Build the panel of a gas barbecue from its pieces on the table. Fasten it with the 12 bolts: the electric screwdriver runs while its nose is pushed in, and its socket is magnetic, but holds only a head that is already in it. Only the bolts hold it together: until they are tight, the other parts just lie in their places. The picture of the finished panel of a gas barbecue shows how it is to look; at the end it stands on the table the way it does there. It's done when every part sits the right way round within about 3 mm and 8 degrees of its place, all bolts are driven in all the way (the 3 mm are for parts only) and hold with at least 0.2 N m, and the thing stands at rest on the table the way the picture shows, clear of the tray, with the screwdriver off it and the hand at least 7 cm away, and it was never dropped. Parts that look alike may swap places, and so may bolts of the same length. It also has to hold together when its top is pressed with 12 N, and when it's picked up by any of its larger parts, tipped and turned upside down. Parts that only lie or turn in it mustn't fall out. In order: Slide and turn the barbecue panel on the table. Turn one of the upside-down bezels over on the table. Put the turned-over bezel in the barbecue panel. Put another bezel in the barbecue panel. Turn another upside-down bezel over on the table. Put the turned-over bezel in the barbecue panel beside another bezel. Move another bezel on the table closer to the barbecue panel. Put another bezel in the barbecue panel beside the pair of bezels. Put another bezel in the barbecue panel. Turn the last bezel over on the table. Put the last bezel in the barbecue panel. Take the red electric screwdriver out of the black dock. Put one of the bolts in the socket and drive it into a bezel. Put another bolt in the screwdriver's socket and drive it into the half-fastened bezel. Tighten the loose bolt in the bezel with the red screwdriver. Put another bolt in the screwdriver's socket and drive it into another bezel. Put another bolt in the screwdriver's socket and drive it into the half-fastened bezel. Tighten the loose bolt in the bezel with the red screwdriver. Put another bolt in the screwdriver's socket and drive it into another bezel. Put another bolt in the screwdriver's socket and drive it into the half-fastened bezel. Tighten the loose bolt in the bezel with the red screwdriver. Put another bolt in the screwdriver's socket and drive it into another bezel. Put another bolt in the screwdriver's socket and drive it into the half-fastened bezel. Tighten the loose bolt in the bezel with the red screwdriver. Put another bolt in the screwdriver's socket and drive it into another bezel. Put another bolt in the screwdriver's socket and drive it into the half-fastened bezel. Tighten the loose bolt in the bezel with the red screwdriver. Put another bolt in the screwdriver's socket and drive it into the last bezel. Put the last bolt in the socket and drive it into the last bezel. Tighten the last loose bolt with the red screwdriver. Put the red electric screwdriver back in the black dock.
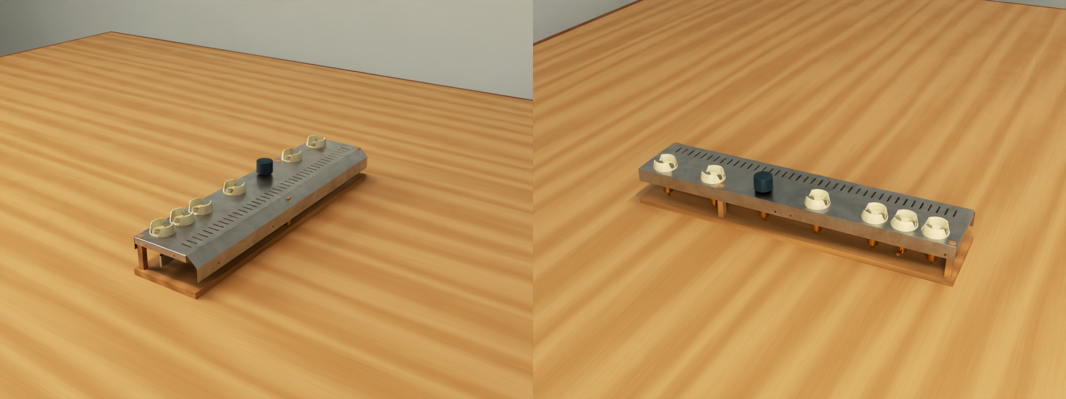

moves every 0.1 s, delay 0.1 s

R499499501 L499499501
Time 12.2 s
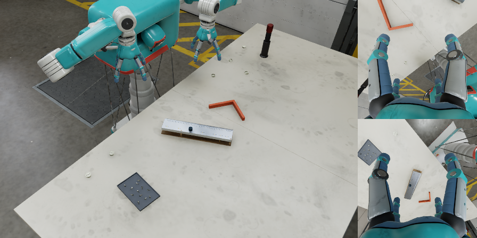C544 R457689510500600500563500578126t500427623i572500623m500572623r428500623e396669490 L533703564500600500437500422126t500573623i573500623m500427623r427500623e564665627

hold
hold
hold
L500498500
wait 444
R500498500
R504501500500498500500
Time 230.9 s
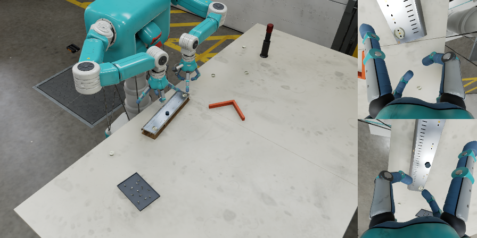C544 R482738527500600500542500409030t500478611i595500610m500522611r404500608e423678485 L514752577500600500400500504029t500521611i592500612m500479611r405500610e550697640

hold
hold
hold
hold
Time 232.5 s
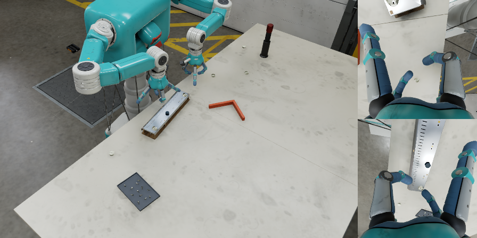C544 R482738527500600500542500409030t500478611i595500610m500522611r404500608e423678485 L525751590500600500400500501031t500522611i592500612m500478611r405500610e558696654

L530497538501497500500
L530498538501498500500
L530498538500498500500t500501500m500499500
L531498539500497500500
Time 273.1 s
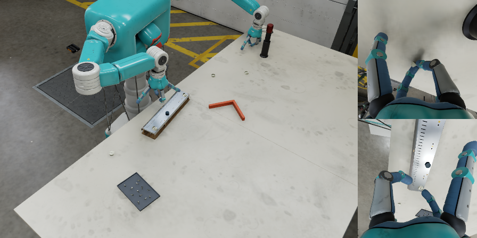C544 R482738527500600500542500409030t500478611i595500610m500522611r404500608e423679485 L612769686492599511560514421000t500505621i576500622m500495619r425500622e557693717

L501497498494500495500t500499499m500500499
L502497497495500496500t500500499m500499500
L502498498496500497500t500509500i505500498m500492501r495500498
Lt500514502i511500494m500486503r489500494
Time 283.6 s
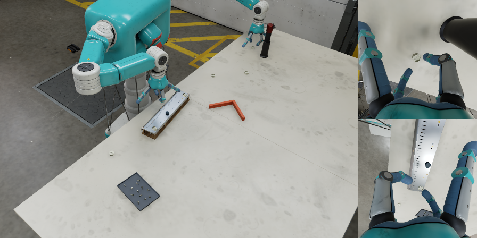C544 R482738527500600500542500409030t500478611i595500610m500522611r404500608e423679485 L615762682500600501560501420037t500525624i596500609m500474623r407500611e556690720

Lt500537499m500460499
Lt500531496m500468496
hold
Lt500509497
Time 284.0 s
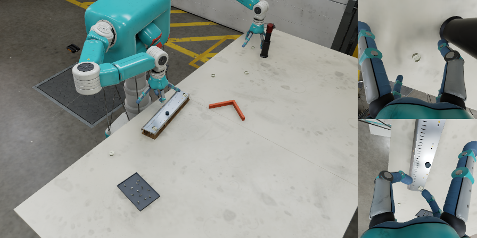C544 R482738527500600500542500409030t500478611i595500610m500522611r404500608e423679485 L615762682500600501560501420116t500564626i596500609m500435626r407500611e556690720

Lt500507497
Lt500508497
Lt500508497
Lt500509496
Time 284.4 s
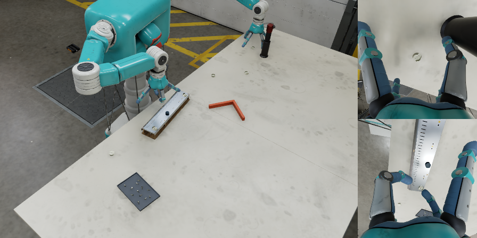C544 R482738527500600500542500409030t500478611i595500610m500522611r404500608e423679485 L614762683500600501560501420126t500568625i596500609m500428623r407500611e556690720

Lt500509496
Lt500510496
Lt500511496
Lt500511495
R500499500 L501497497m500501499
L502492497499498500500m500501500
L502485497499495500500t500502498m500504500
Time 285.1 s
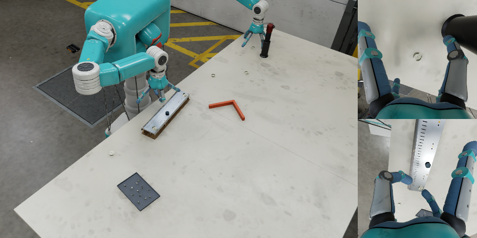C544 R482738527500600500542500409030t500478611i595500610m500522611r404500608e423679485 L614762683499600501561501420126t500570623i596500609m500429623r407500611e556690721

L501473497499491499500t500498501m500505502r497500497
L500465497499488499500t500492502i498500502m500512503r499500499
L499464499500484500500t500486503i495500504m500520504r502500501
L498467501500480500500t500489502i493500505m500515503r504500503
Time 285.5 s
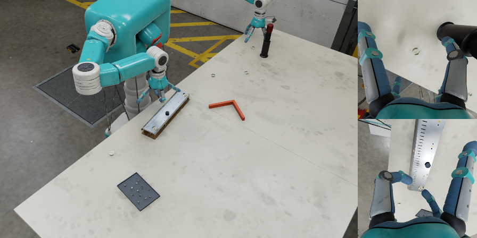C544 R482738527500600500542500409030t500478611i595500610m500522611r404500608e423679485 L615751682500600500572500430114t500564625i595500610m500437626r408500612e555686722

L499476501500476500500t500489501i494500504m500516501r504500503
L499484501500474500500t500495500i495500504m500506500r503500502
L499492501500472500500t500493499i494500504m500510499r502500501
L499496501500470500500t500496498m500504498r501500501
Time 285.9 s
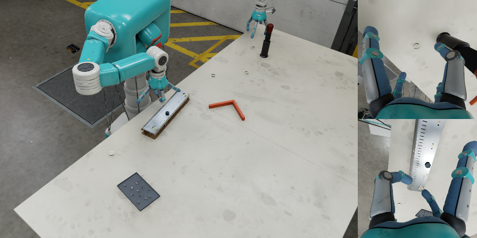C544 R482738527500600500542500409030t500478611i595500610m500522611r404500608e423679485 L615742682500600500592500461085t500552626i588500615m500453627r416500618e555681723

L499498501500470500500t500491498i494500504m500510497
L499498501500470500500t500492498i494500503m500506497
L499498501500470500500t500483496i495500503m500517494
L499498501500470500500m500512495e500495500
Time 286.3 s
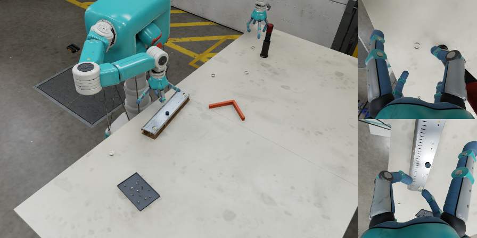C544 R482738527500600500542500409030t500478611i595500610m500522611r404500608e423679485 L614742683500600500600500506065t500542624i580500620m500463624r417500619e554681723

L499498500500470500500t500487496i497500501m500513496
L499498500500470500500t500496497m500503499
L499500501500471500500t500496496m500505498
L502500503500470499500t500501498i497500501m500499499
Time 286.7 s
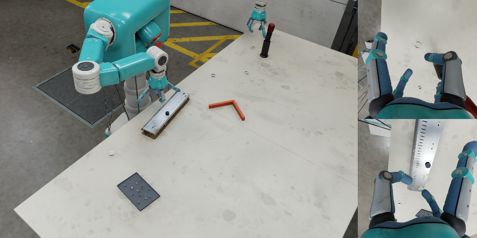C544 R482738527500600500542500409030t500478611i595500610m500522611r404500608e423678485 L613742682499600500587501548039t500528619i576500621m500476620r416500618e554680723

L502506504501470500500t500498497i498500501m500503497
L500513504501472501500t500497497i497500501m500508490r503500502
L499522502500476501500t500499496i520500488m500499493r488500490
L499528501500479500500t500498496r487500490
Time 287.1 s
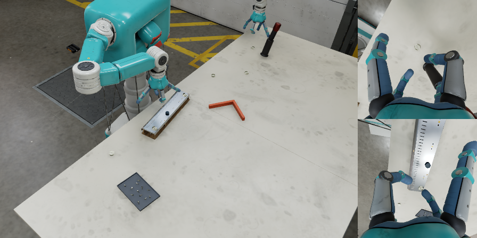C544 R482738527500600500542500409030t500478611i595500610m500522611r404500608e423678485 L614746683500600500560500580030t500525615i575500622m500481613r416500619e554680723

L499531500500483500500t500498497
L500530499500488500500t500499499i507500494
L500522499500492500500m500499500
L500512500500495500500i502500498
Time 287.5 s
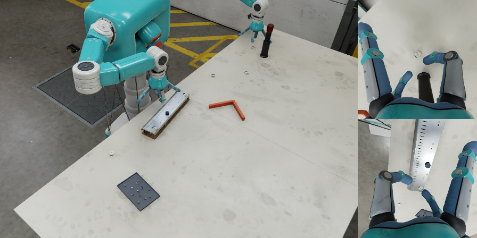C544 R482738527500600500542500409030t500478611i595500610m500522611r404500608e423678485 L614760683499600500540500592034t500524612i594500610m500476611r404500609e555687722

L499505501t500500499i503500497
L499500501
L499498500500500499500
Li502500498
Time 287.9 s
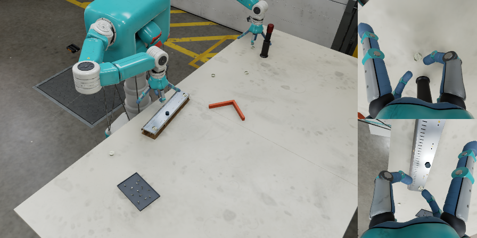C544 R482738527500600500542500409030t500478611i595500610m500522611r404500608e423678485 L614763683499600500537500593034t500524611i594500611m500476611r404500609e556688721

hold
hold
hold
Li502500498
hold
hold
Li502500498
hold
Li504500496
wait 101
L500499501
L500503500
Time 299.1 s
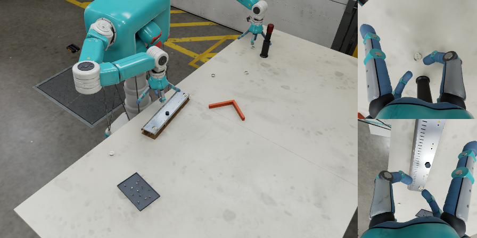C544 R482738527500600500542500409030t500478611i595500610m500522611r404500608e423678485 L614763683500600500537500593034t500524611i592500612m500476611r404500609e555688721

L500508499
L501514500
L501517500
L500516500
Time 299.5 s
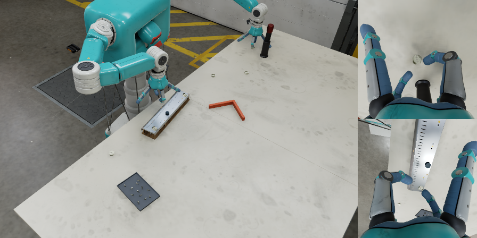C544 R482738527500600500542500409030t500478611i595500610m500522611r404500608e423678485 L614768683500600500537500593034t500524611i592500612m500476611r404500609e556691720

L499513501
L499508501
L499504500
L499502500i504500496
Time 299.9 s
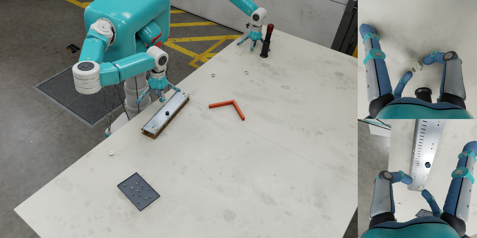C544 R482738527500600500542500409030t500478611i595500610m500522611r404500608e423678485 L614773683500600500538500593034t500524611i593500612m500476611r404500609e556694718

Li504500496
Lt500496501m500504501
Li503500497
Lt500496501
Lt500497500m500505500
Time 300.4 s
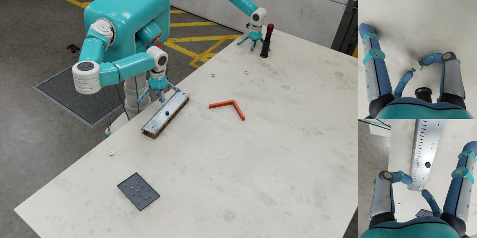C544 R482738527500600500542500409030t500478611i595500610m500522611r404500608e423678485 L614773683500600500538500593029t500521611i593500611m500479611r404500609e556694718

Lt500497500m500505500
Lt500497500m500505500
Lt500497500m500504500
Lt500497501m500504501
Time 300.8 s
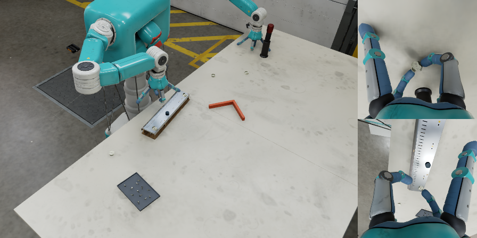C544 R482738527500600500542500409030t500478611i595500610m500522611r404500608e423678485 L614773683500600500537500593021t500518611i593500611m500483611r404500609e556694718

Lt500497501m500504501
Lt500501500m500501500
Lt500499498i502500498m500503497r501500501
Li499500500r504500503
L499501501t500497499i498500502m500504498r505500504
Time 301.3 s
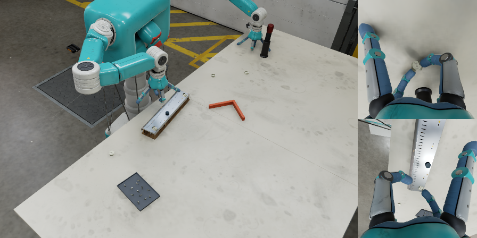C544 R482738527500600500542500409030t500478611i595500610m500522611r404500608e423678485 L614773683500600500538500593018t500517610i593500611m500485610r404500609e556694718

Li497500502r505500504
Li497500503m500504499r505500504
Lr505500504
Lt500498499i495500504r505500504
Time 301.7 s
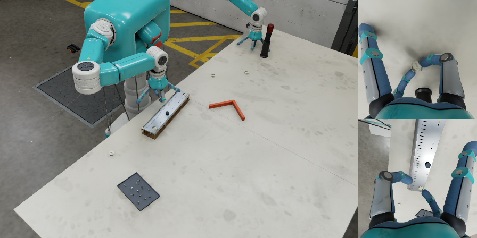C544 R482738527500600500542500409030t500478611i595500610m500522611r404500608e423678485 L614773683500600500537500593018t500517610i593500611m500485610r407500612e556694718

Lr505500504
L499500500
L499499500i496500503
L499498500r504500503
L499493500t500497499
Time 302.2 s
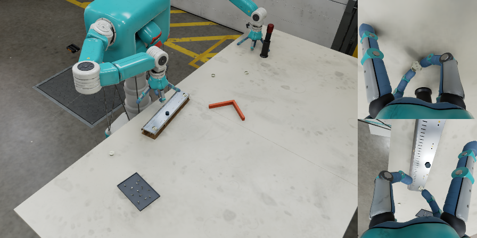C544 R482738527500600500542500409030t500478611i595500610m500522611r404500608e423678485 L614773683500600500537500593018t500517611i592500612m500485611r408500612e556694718

L500487500i495500503
L500478500i496500503r503500502
L500468500i496500503m500505497
L500461499i496500503r502500501
